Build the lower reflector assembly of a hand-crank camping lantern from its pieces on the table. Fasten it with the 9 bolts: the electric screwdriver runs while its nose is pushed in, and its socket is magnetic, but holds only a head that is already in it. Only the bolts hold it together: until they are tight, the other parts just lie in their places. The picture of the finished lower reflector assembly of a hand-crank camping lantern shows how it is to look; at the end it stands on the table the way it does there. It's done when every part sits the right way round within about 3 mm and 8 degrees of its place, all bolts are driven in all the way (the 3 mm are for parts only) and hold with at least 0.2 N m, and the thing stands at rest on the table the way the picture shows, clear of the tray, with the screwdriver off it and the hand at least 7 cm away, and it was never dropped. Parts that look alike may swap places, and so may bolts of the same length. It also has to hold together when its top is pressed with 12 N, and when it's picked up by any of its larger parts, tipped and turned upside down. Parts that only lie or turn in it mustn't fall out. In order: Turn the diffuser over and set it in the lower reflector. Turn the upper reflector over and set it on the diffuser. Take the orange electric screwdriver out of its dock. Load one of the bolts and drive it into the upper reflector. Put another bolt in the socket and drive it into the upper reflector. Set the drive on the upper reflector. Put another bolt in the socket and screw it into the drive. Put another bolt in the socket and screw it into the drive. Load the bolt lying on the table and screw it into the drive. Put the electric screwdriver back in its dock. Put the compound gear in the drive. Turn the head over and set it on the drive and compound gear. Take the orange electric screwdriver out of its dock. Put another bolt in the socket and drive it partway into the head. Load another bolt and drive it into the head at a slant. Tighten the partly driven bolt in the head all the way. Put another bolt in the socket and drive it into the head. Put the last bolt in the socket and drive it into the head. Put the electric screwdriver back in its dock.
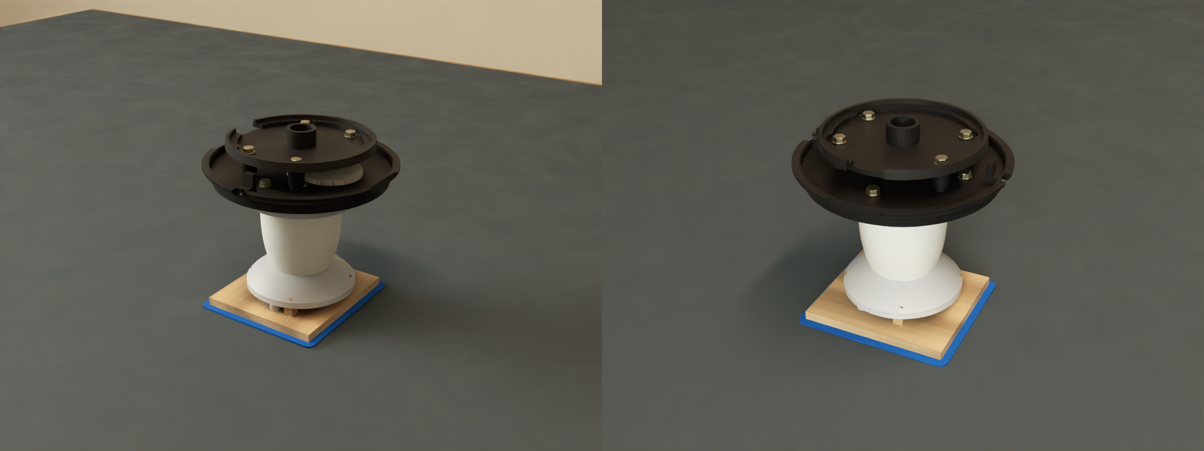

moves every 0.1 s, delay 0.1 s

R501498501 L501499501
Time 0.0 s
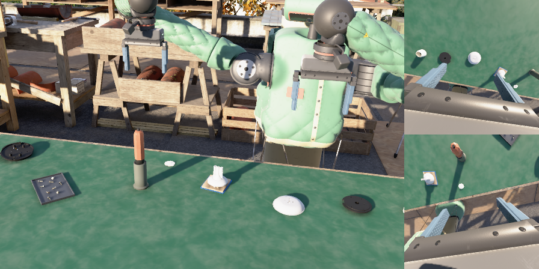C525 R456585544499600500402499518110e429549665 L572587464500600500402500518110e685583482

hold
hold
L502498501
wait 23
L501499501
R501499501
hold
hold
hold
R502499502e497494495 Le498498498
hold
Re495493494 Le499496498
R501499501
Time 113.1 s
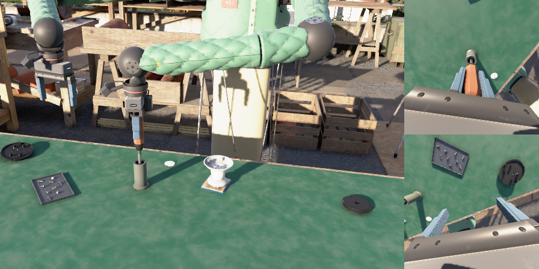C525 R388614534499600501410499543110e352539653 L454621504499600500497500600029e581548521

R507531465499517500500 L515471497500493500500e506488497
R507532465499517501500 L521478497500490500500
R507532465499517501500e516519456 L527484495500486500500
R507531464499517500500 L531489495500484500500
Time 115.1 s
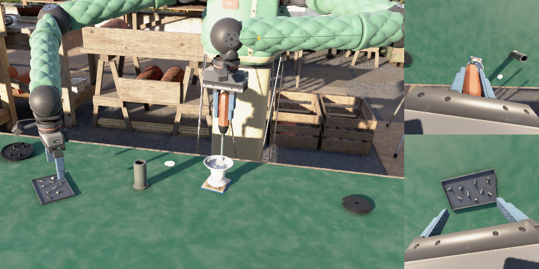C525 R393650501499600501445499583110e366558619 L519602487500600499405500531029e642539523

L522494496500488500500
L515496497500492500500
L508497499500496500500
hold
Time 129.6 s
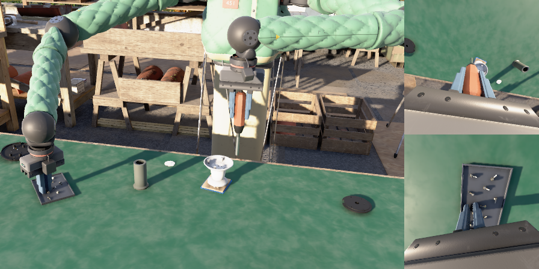C525 R387665492492599508564499577009e375566607 L526600485500600499402500518029e648538525

R501502502
R500501501
R501498501 L501498501
hold
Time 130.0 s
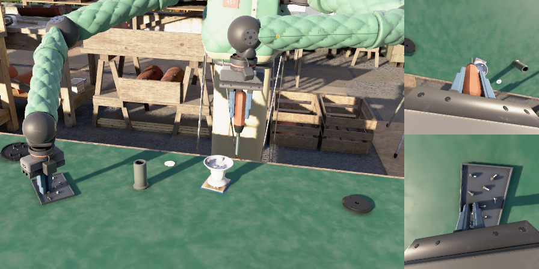C525 R387665492492599508564499577009e375566607 L526600485500600499402500518029e647538525

hold
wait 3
R500498501500500500492
hold
hold
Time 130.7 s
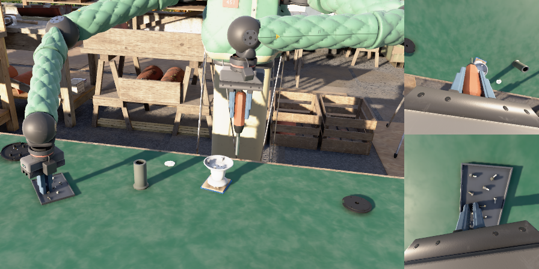C525 R387665492492599509564499577007e375566607 L526601485500600500402500518029e648539525

hold
hold
hold
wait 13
R501495501
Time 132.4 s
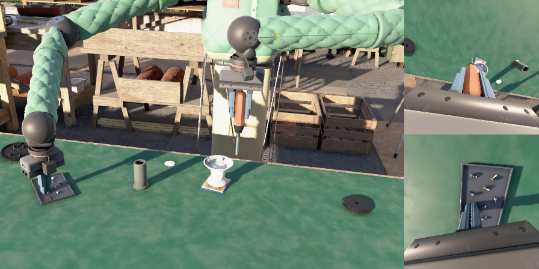C525 R386665492492599509564499577002e375566607 L526601485500600500402500518029e648539525

R502490502
R505483502499499499500
R511477503498499496500
R522473505496499492500
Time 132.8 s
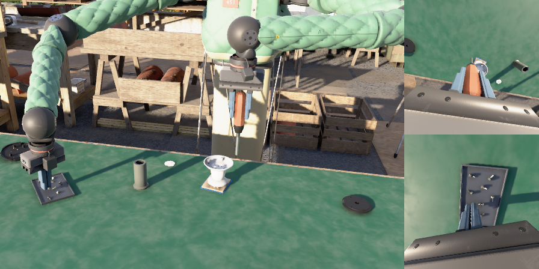C525 R389659493494600507563498578002e373564610 L526601485500600500402500519029e648538525

R532473507495498489500
R540476508494497487500e495500509
R544478509493497485500
R547479508492497484500
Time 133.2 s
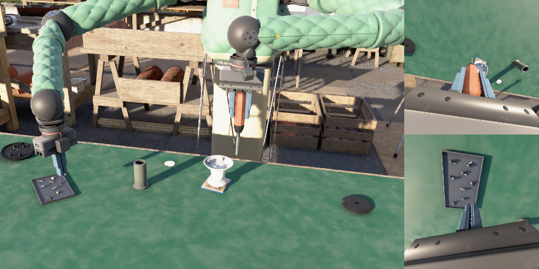C525 R405649496512599498559495580002e368563618 L526600485500600500402500518029e648539525

R548481508492497483500
R549484509491497483500e499510510
R547486509491498484500 L499498502500499500500
R548488509491497483500 L493498507500497500500
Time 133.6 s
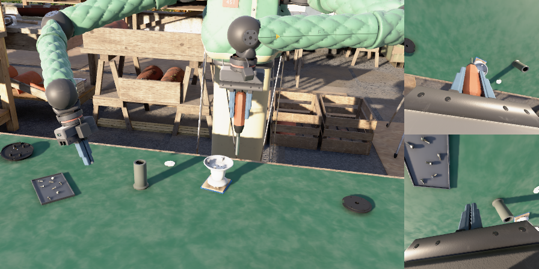C525 R425642499535592486555492583002e365565626 L526600485500600500402500518029e647538525

R548489509491497483500 L486498512500494500500
R546489509490498484500e502516507 L475497517500490500500
R546488510490498484500 L466497523500487500500
R546488510490498484500 L461497527500485500500e463505490
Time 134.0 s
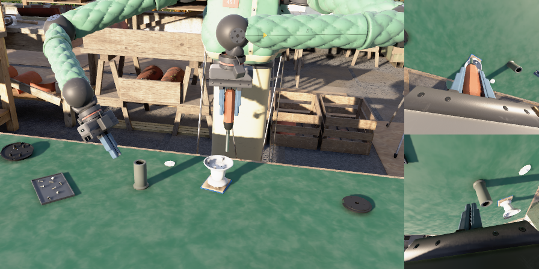C525 R445637503557579475549492587002e365571632 L516600493501600500400501504029e639540522

R546490510490498485500 L459496528500484501500
R546492510490498485500 L460497527499485501500
R546494510490498485500e512527504 L463498526499486500500
R546498509489499485500 L470499521500489500500
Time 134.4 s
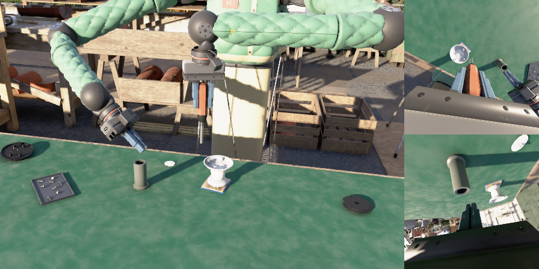C525 R465634507573560467545495589002e367579636 L498600504501600499402500480029e624541519

R546499509489499485500 L476501515500493501500
R543501509490499486500 L485502509500496501500
R536500508491499488500 L493500504
R527500507494499491500 L498499501
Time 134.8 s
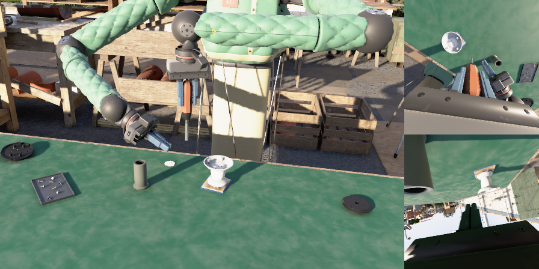C525 R482634510584538461543499590002e374594640 L490601509500600499404500473029e617543519

R517499505496500494500
R509499503
hold
R501498500
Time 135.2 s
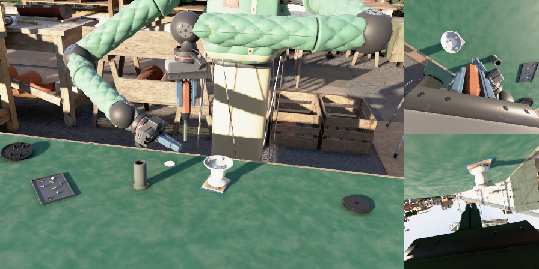C525 R487635511586532459543500590002e376599642 L490602509500600499404500474029e616543519

hold
hold
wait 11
L500498501
L499498502
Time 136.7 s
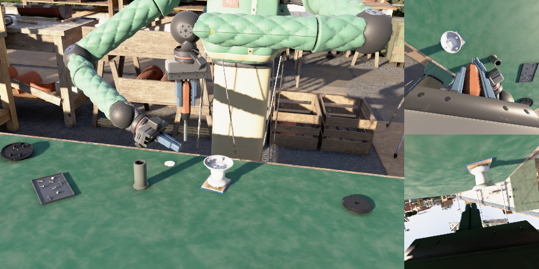C525 R487635511586532459543500590002e376599641 L490602508500600499404500474029e616543519

L499499502
L498499502
L498499502
L497499502
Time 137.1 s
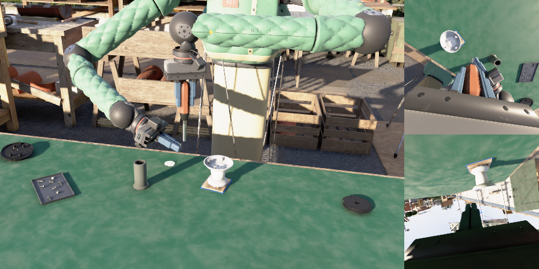C525 R487635511586532459543500590002e376599641 L489602509500600499404500474029e615544519

L497500501
L497500501
R501498501 L498500501
Re502501495 L499501502
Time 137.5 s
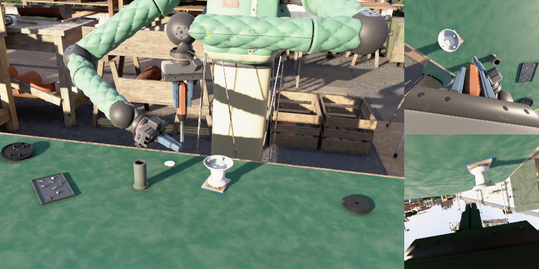C525 R487635511586532459543500590002e376599642 L487603509500600499404500474029e613544519

L500502502
L501502501
L501502501e495501500
L501502501
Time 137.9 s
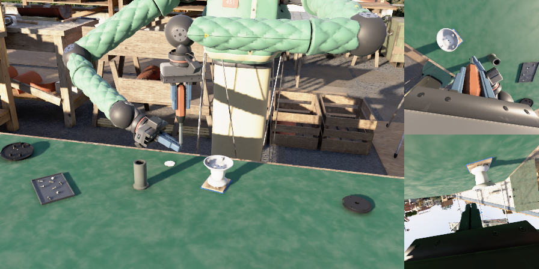C525 R487635511586532459543500590002e376598641 L486605509500600499404500474029e613545519

R501497501 L501497501
hold
hold
L502498501
